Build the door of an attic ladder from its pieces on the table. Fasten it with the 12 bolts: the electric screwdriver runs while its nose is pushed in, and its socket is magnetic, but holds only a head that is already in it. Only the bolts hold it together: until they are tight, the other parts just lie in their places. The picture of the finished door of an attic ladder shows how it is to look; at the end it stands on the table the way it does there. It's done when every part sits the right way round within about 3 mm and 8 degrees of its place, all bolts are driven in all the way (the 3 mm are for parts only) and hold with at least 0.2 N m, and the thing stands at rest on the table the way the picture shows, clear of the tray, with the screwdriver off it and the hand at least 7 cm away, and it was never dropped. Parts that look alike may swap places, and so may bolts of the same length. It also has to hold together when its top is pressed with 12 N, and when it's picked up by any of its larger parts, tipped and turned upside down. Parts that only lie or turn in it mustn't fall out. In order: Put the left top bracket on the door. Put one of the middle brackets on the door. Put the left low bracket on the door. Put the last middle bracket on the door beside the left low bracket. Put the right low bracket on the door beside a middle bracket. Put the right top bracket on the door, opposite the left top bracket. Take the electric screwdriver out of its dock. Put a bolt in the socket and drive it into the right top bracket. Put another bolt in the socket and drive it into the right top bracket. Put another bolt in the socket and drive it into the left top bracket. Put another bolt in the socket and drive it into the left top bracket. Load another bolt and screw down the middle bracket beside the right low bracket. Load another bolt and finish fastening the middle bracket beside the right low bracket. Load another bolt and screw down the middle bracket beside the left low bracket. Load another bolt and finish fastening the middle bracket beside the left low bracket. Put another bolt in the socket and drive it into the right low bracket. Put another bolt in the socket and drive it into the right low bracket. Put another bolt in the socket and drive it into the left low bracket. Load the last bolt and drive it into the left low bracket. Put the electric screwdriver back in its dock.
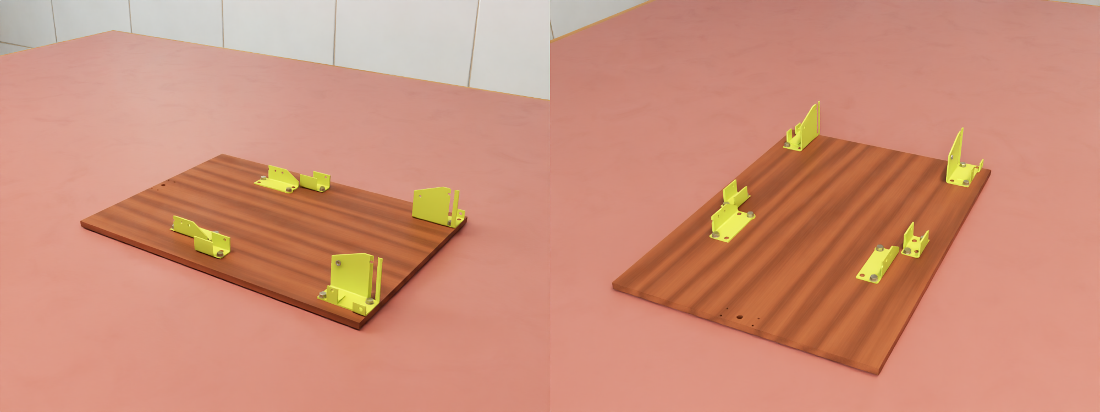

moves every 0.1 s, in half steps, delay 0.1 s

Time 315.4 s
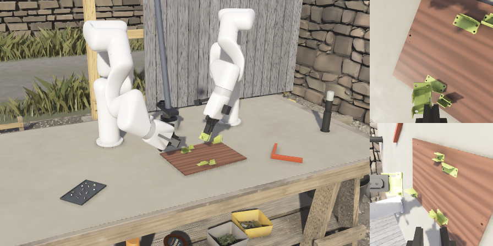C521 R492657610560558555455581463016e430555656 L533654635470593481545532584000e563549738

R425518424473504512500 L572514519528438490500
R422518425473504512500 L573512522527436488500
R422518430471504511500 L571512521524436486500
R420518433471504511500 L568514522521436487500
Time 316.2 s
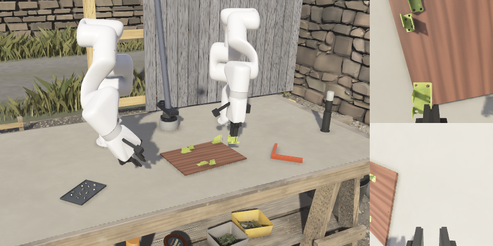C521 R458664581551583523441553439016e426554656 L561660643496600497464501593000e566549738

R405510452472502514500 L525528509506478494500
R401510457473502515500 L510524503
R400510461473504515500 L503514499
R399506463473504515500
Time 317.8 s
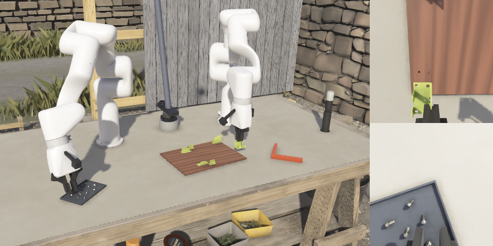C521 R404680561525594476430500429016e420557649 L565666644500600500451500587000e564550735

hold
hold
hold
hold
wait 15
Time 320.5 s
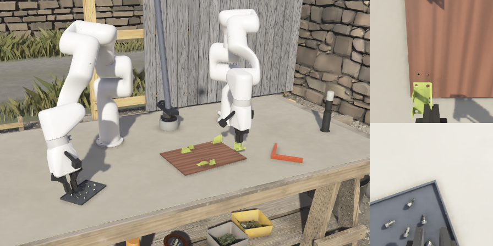C521 R404680561525594476430500429016e420557649 L565670644500600501451499587000e562551732

L500522500
L499516497
L500514500
L500510500
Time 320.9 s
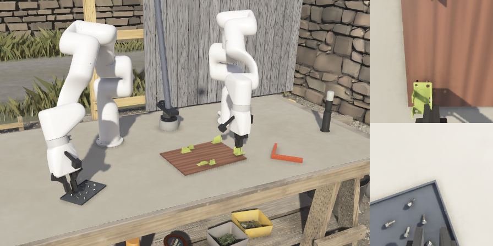C521 R404680561525594476430500429016e420557649 L565674644500600501451499587000e560552729

L498506499
L500506500
L502504501
L504504500
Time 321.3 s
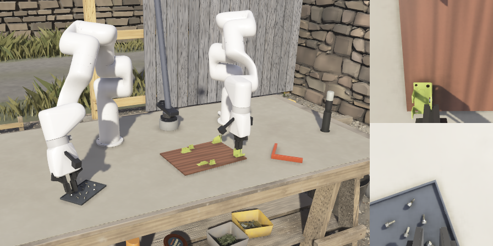C521 R404680561525594476430500429016e420557649 L565676644500600500451500587000e560553728

L503504499
L502504501
hold
L501504503
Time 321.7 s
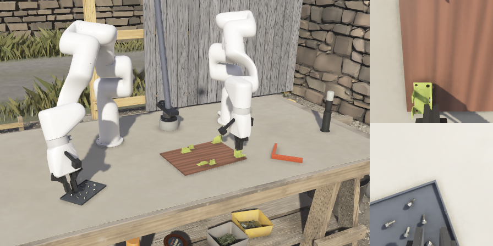C521 R404680561525594476430500429016e420557649 L565677644500600500451500587000e559553728

hold
L499504502
hold
hold
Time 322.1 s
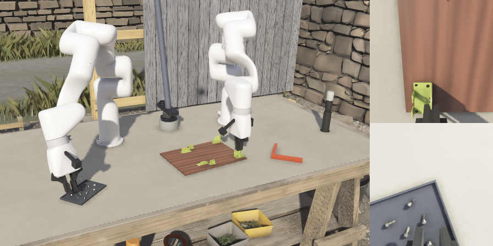C521 R404680561525594476430500429016e420557649 L565677644500600500451500587000e559553728

hold
hold
hold
hold
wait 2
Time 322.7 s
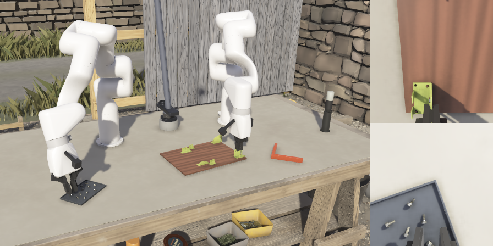C521 R404680561525594476430500429016e420557649 L565677644500600500451500587000e559553728

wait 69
L499502497
hold
L498504499
L500506500
hold
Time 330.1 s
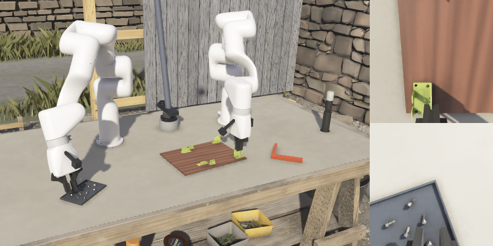C521 R404680561525594476430500429016e420557649 L565677644500600500451500587000e559553727

hold
hold
hold
hold
hold
hold
hold
hold
hold
hold
hold
L497506501
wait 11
L497504501500500500500
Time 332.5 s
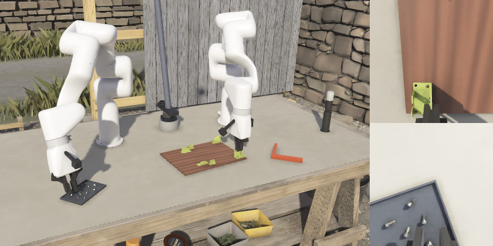C521 R404680561525594476430500429016e420557649 L565678644500600500451500587000e559553727

hold
hold
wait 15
L497504501500500500514
L497504501500500500504
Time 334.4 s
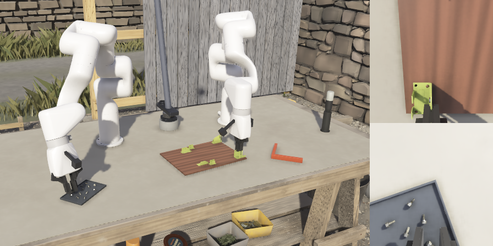C521 R404680561525594476430500429016e420557649 L565678644500600500451500587000e559553727

hold
hold
hold
hold
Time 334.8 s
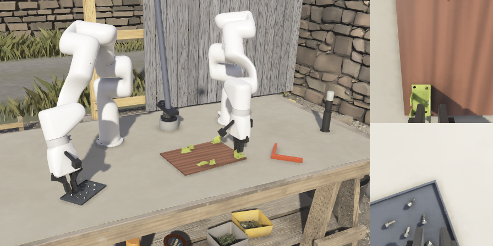C521 R404680561525594476430500429016e420557649 L565678644500600500451500587010e559553727

L501498498
L500496500
L500490500
L500476500
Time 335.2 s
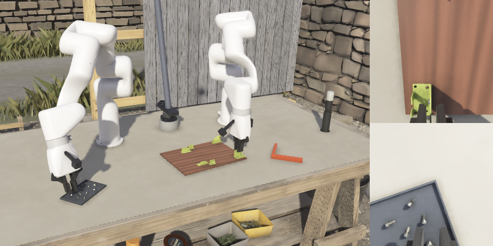C521 R404680561525594476430500429016e420557649 L565677644500600500451500587010e559553728

L503462499
L513450498
L525444500500496500540
L549448498500492500540
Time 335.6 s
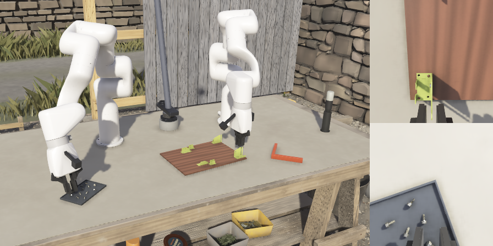C521 R404680561525594476430500429016e420557649 L568668644500600500450500587010e563550734

L572460498502492501540
L593470501502488501540
L600474500500488500538
L602478501500488500500
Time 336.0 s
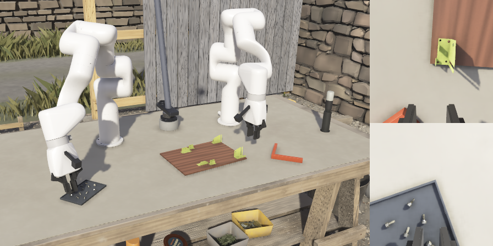C521 R404680561525594476430500429016e420557649 L585661644500600500444500583040e568550736

L604476502500486500500
L602476506500486500500
L600476509501488498500
L601476515501488498500
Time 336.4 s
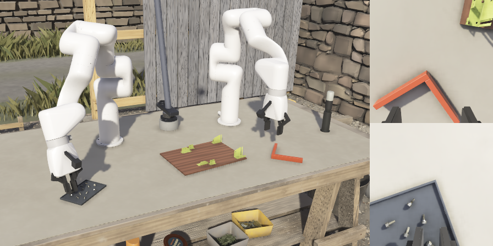C521 R404680561525594476430500429016e420557649 L606656645500600500436500577060e570550735

L600476518500488500500
L602474527500488500500
L595474530500490500500
L594476533500490500500e507504488
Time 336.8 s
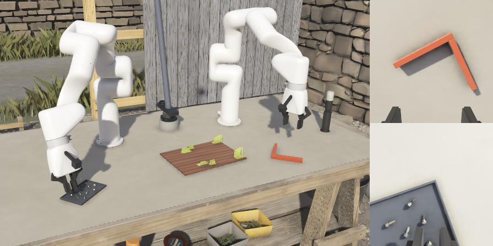C521 R404680561525594476430500429016e420557649 L627650650500600500430500572060e573550734

L593478538500490500500
L589476542500490500500
L585474549500490500500
L580474558500492500500
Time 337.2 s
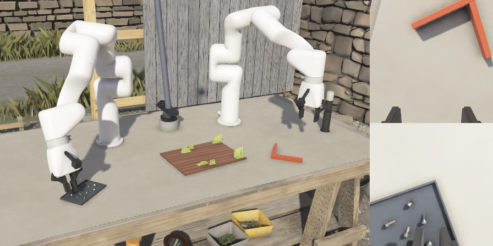C521 R404680561525594476430500429016e420557649 L646645659500600500425500566060e575551732

L573474563500494500500
L571474569501494498500
L571474574503492499500
L564476574502494501500
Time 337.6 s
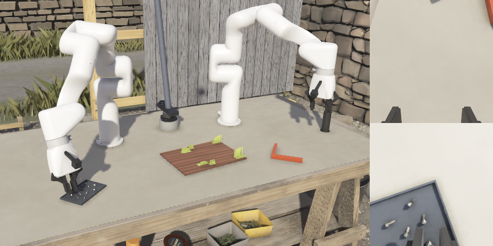C521 R404680561525594476430500429016e420557649 L661640673500600500422500563060e578551735

L561476579500496500500
L556478586500496500500
L554476589500496500500
L550478592500496500500
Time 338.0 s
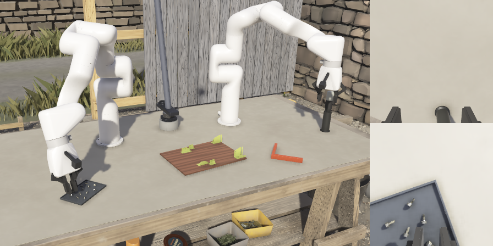C521 R404680561525594476430500429016e420557649 L672635690500600500420500560060e580550739

L549476593
L545478593500498500500
L545474593500498500500
L540476588e507502495
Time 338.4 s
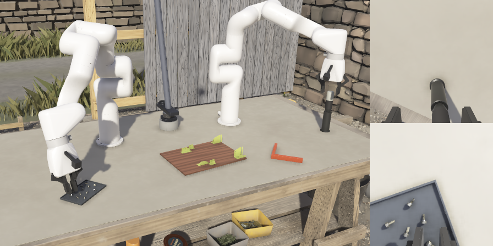C521 R404680561525594476430500429016e420557649 L683630710500600500419500559060e582550742

L530484574502498501500
L525488555
L517492539
L508496518
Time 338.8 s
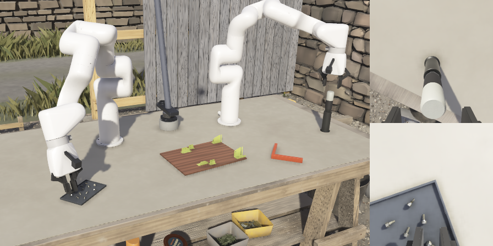C521 R404680561525594476430500429016e420557649 L688627722500600500419500558060e583551740

hold
hold
hold
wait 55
L500508500
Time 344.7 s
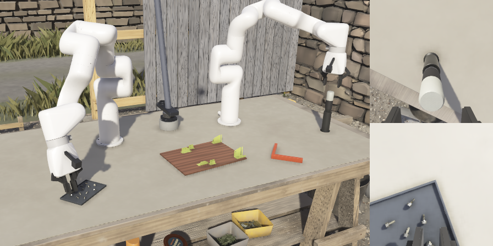C521 R404680561525594476430500429016e420557649 L688627723500600500419500558060e583551740

L501518503
L501536503
L503548504
L501562503
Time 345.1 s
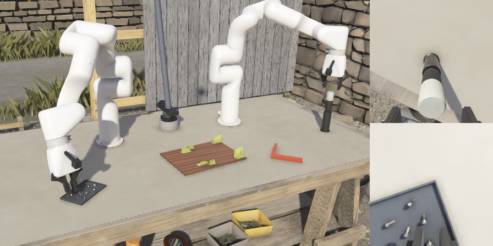C521 R404680561525594476430500429016e420557649 L688634723500600501419499558060e584551738

L501564503
L500558500
L500548500
L503528499
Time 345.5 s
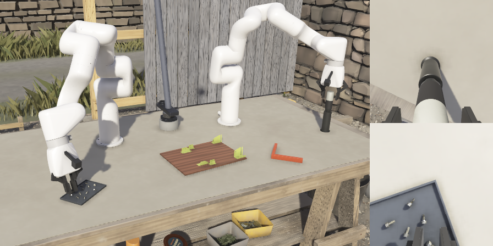C521 R404680561525594476430500429016e420557649 L688645724500600500419499558060e587553734

L500520500
L500508500
hold
hold
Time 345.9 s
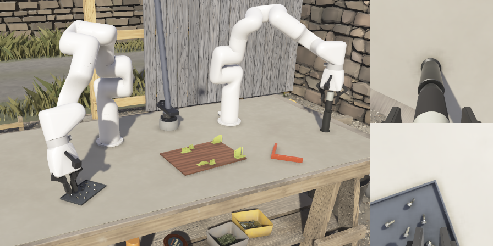C521 R404680561525594476430500429016e420557649 L688648724500600501419500558060e587553733

L500500500500500500460
hold
hold
hold
hold
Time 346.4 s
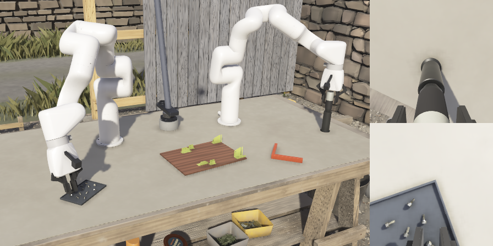C521 R404680561525594476430500429016e420557649 L688648724500600501419499558042e587553733

hold
hold
hold
hold
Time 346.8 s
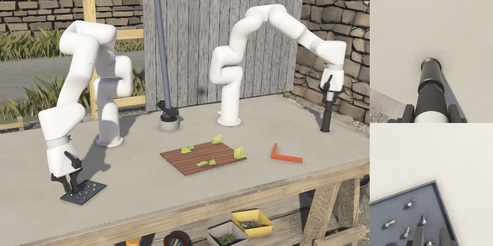C521 R404680561525594476430500429016e420557649 L688648724500600501419499558034e587553733

hold
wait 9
L500496500
L500492500
L500474500
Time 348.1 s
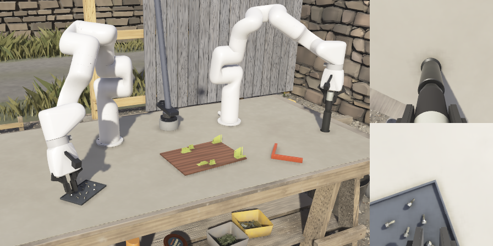C521 R404680561525594476430500429016e420557649 L688648724500600501419500558034e587553733

L500450500
L502422501
L501404503
L500394500
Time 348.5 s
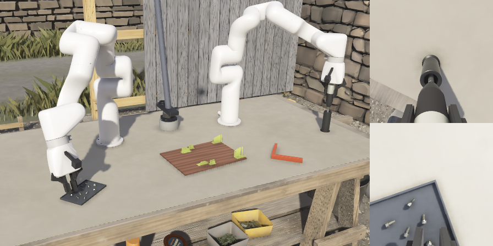C521 R404680561525594476430500429016e420557649 L688634724500600500419500558034e584551739

L497390496
L488400489500498500500
L475422475500494500500
L458452456499492502500
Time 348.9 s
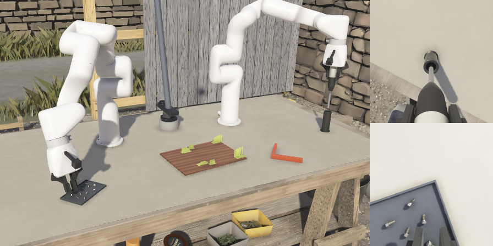C521 R404680561525594476430500429016e420557649 L686614722501600500417501556034e581549747

L442478440501488503500
L429494429500486500500
L427502425500486500500e489500562
L424504426500486500500
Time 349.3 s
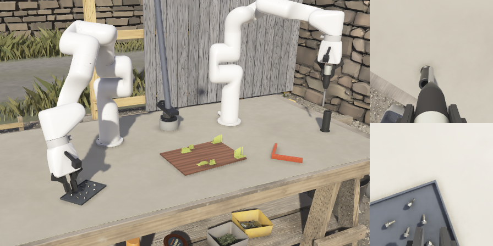C521 R404680561525594476430500429016e420557649 L673612708501600500413500549034e578549759

L421506424499484502500
L418506425499484502500
L420504426499484502500
L419504428500484500500
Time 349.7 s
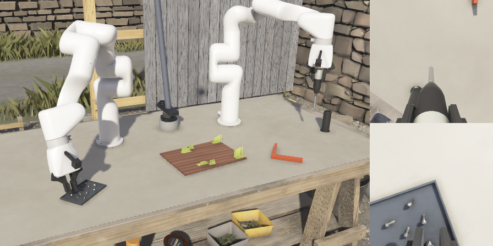C521 R404680561525594476430500429016e420557649 L656614693500600500408500538034e576549764

L414504428500484500500
L414504432500484500500
L413504434499484502500
L410504435499484502500
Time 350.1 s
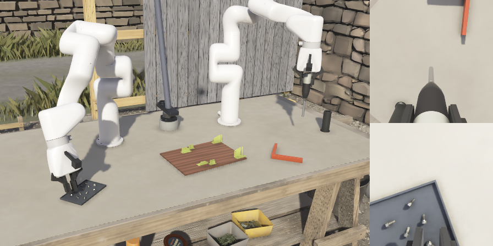C521 R404680561525594476430500429016e420557649 L638615678500600500404500527034e575549764

L409504436500484500500
L407504437500484500500
L406506439500484500500
L408504443500482500500
